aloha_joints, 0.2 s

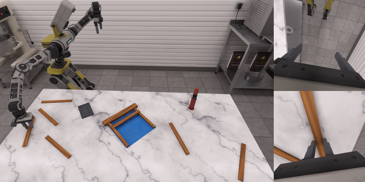R joints 78 109 -119 46 -57 65 -1, 35 -767 23, 0 0 -100, -95 -32 0, 26. L joints 125 22 -82 81 121 -114 68, 395 83 418, 0 0 -100, 0 100 0, 110. Torso joints 342. Base. Camera 886 -1429 987, -7 75 -65, 100 9 -1
[2.178, 0.385, -1.429, 1.407, 2.109, -1.996, 1.180, 1.00, 1.358, 1.907, -2.081, 0.803, -0.987, 1.139, -0.009, 0.24, 0.342, 0.000, 0.000, 0.000]

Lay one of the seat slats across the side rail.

[2.178, 0.386, -1.429, 1.408, 2.109, -1.995, 1.180, 1.00, 1.263, 1.954, -1.919, 0.886, -1.052, 1.178, -0.009, 0.20, 0.342, 0.000, 0.000, 0.000]
